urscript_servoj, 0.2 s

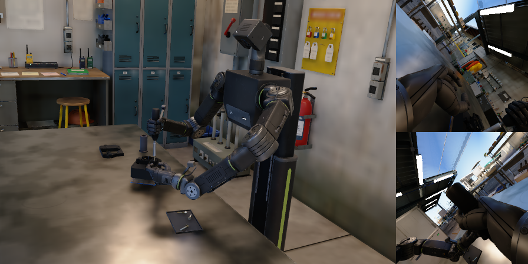R joints 12 30 -19 111 113 -40 16, 459 -45 267, -26 96 7, 96 24 15, 0, tips 31 54 87, 16 29 61, 5 27 61, -7 23 58, -18 23 58. L joints 71 44 -120 87 -106 -50 -82, 534 86 156, -1 -98 18, -100 2 4, 9, tips 15 -24 90, 15 -55 92, 5 -37 62, -8 -34 55, -18 -33 50. Torso joints 713. Base. Camera 1020 1390 699, -43 -86 -28, -90 43 6
servoj([0.2042, 0.5187, -0.3314, 1.9414, 1.9664, -0.6986, 0.2775]) # right
rq_move(255) # right
set_thumb([0.031, 0.054, 0.087]) # right
set_index([0.016, 0.029, 0.061]) # right
set_middle([0.005, 0.027, 0.061]) # right
set_ring([-0.007, 0.023, 0.058]) # right
set_little([-0.018, 0.023, 0.058]) # right
servoj([1.2435, 0.7742, -2.1013, 1.5254, -1.8567, -0.8791, -1.4248]) # left
rq_move(227) # left
set_thumb([0.015, -0.024, 0.090]) # left
set_index([0.015, -0.055, 0.092]) # left
set_middle([0.005, -0.037, 0.062]) # left
set_ring([-0.008, -0.034, 0.055]) # left
set_little([-0.018, -0.033, 0.050]) # left
set_torso([0.713])
set_base([0.000, 0.000, 0.0000])

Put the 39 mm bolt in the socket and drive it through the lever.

servoj([0.1955, 0.5139, -0.3283, 1.9284, 1.9708, -0.7099, 0.2551]) # right
set_thumb([0.028, 0.063, 0.080]) # right
set_index([0.018, 0.038, 0.042]) # right
set_middle([0.005, 0.038, 0.047]) # right
set_ring([-0.008, 0.036, 0.042]) # right
set_little([-0.019, 0.034, 0.038]) # right
set_thumb([0.015, -0.025, 0.091]) # left
set_index([0.015, -0.054, 0.092]) # left
set_little([-0.018, -0.033, 0.049]) # left
set_base([0.000, 0.000, 0.0001])
